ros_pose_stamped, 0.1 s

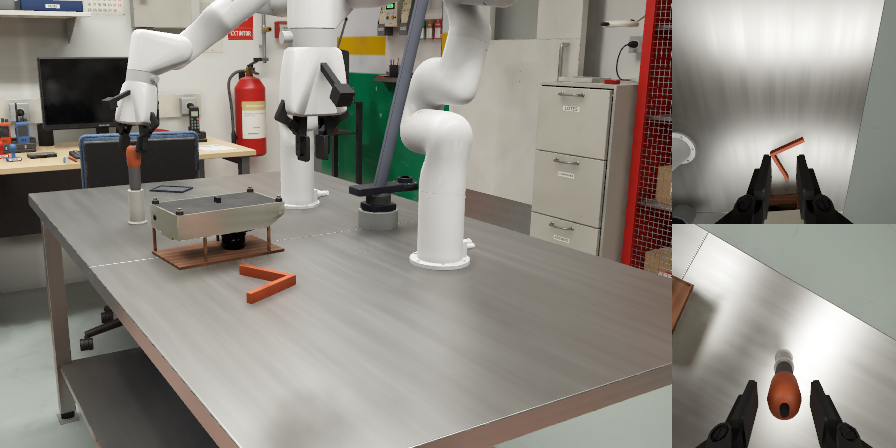R 518 -337 207, 23 13 -97, 50 -87 0, 52. L 441 481 290, 0 0 -100, 100 0 0, 25. Camera 983 1499 439, -48 -84 -23, -87 50 0
right_pose: {position: {x: 0.5179, y: -0.3365, z: 0.2065}, orientation: {x: -0.958, y: -0.256, z: -0.126, w: 0.032}}
right_gripper: {position: 0.0523}
left_pose: {position: {x: 0.4414, y: 0.4811, z: 0.2905}, orientation: {x: 0.708, y: 0.706, z: 0.001, w: 0.000}}
left_gripper: {position: 0.0253}

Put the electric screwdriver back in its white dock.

right_pose: {position: {x: 0.5179, y: -0.3365, z: 0.2406}, orientation: {x: -0.958, y: -0.256, z: -0.125, w: 0.033}}
left_pose: {position: {x: 0.4414, y: 0.4810, z: 0.2905}, orientation: {x: 0.707, y: 0.707, z: 0.001, w: -0.001}}
